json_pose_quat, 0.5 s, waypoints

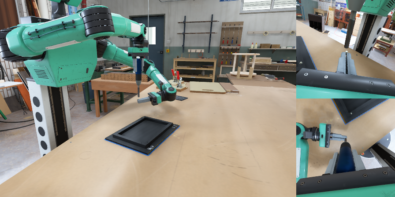R 412 200 273, 0 0 -100, -42 -91 0, 34. L 413 207 81, -70 -70 -13, -71 71 0, 2. Base. Camera 913 -687 391, -43 86 -28, 90 44 0
{"right": {"position": [0.412, 0.200, 0.273], "rotation": [0.002, 0.976, -0.216, 0.001], "gripper": 0.034}, "left": {"position": [0.413, 0.207, 0.081], "rotation": [0.611, 0.289, -0.693, 0.252], "gripper": 0.002}, "base": [0.000, 0.000, 0.000]}

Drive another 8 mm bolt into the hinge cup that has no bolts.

{"right": {"position": [0.407, 0.199, 0.265], "rotation": [0.000, 0.975, -0.220, 0.000], "gripper": 0.000}, "left": {"gripper": 0.001}, "base": [0.000, 0.000, -0.001]}
